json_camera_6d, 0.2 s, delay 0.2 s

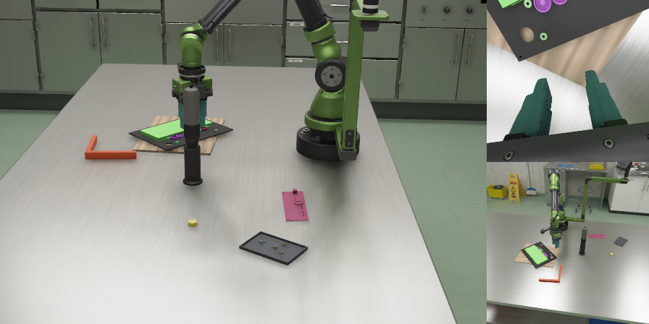R -134 -103 1903, -1 93 38, 85 -19 50, 40. Camera 712, 1 -92 -38
{"arm": {"position": [-0.134, -0.103, 1.903], "rotation": [-0.530, -0.329, 0.781, 0.848, -0.190, 0.495], "gripper": 0.040}}

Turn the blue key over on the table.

{"arm": {"position": [-0.068, -0.080, 1.833], "rotation": [-0.340, -0.358, 0.870, 0.940, -0.120, 0.319], "gripper": 0.040}}
